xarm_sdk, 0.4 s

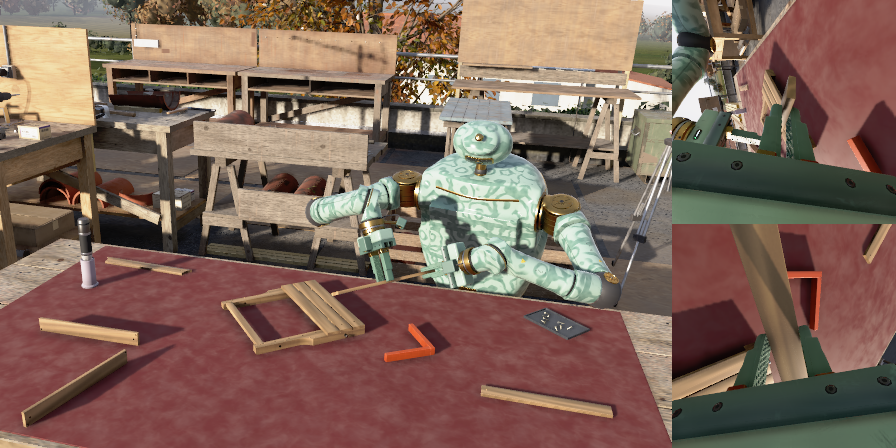R 589 -106 147, 25 43 -86, 42 75 50, 34. L 491 -26 145, -11 -88 -47, 25 43 -87, 7. Base. Camera 1991 502 826, -83 -45 -33, -49 87 3
right.set_servo_cartesian([588.6, -106.2, 147.0, 149.8, 0.5, 150.5])
right.set_gripper_position(264)
left.set_servo_cartesian([491.0, -25.9, 145.0, -118.5, 9.8, 167.4])
left.set_gripper_position(56)
base.move(0.0, 0.0, 0.0)

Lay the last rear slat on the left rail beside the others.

right.set_servo_cartesian([588.4, -106.1, 147.1, 149.8, 0.5, 150.5])
right.set_gripper_position(188)
left.set_servo_cartesian([491.7, -25.9, 144.4, -118.5, 9.8, 167.4])
left.set_gripper_position(249)
